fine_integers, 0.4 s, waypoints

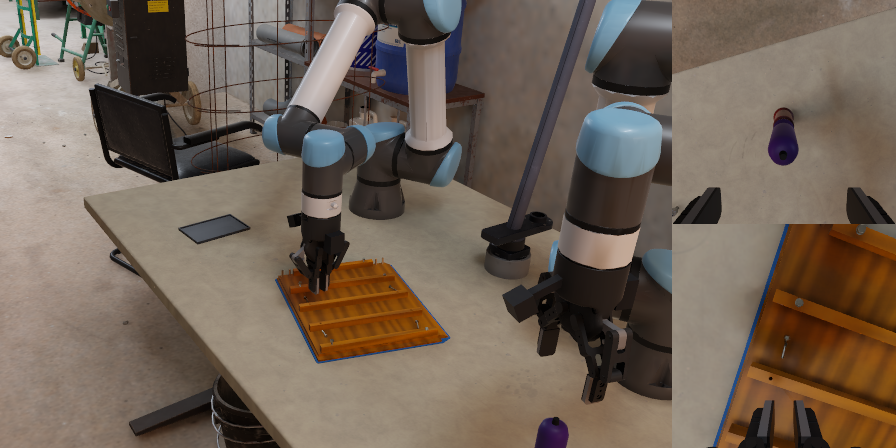R 477 -51 840, 0 0 -100, -100 -8 0, 15. L 542 577 1054, 0 0 -100, -27 -96 0, 84. Camera 1157 989 1547, -51 -75 -43, -83 55 4
47704,-5141,84018,-23062,21329,38,1454,54178,57667,105382,31083,-4319,60,8439

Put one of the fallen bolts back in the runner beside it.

48402,-5232,83545,-20910,23459,37,1470,54176,57674,105381,31082,-4318,53,8439
